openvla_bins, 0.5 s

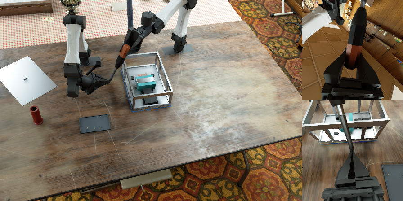R -224 -99 1587, 74 25 62, 33 68 -66, 2. L -132 -235 1489, -52 58 -63, 80 58 -12, 34. Camera 2071, 9 -62 -78

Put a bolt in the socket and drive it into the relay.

127 129 129 126 126 128 0 128 128 129 127 128 127 81
